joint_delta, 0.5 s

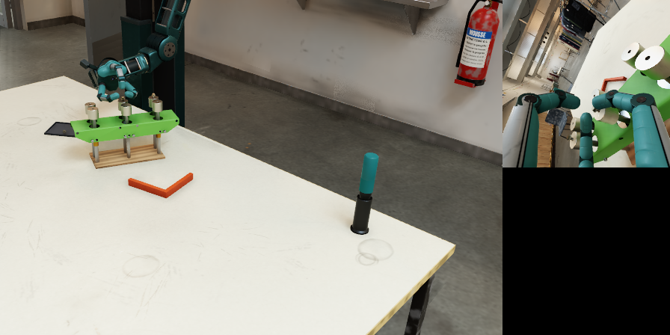R joints 93 17 68 121 -77 77, 287 -472 961, 92 -34 -19, -18 6 -98, 22, tips 0 -19 136, 16 9 137, -17 10 136. Torso joints 675. Base. Camera 1596 -1465 1572, -56 69 -46, 76 65 5

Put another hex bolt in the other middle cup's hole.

R599506633254442705498t500501500i499500500m501500500 B500500500
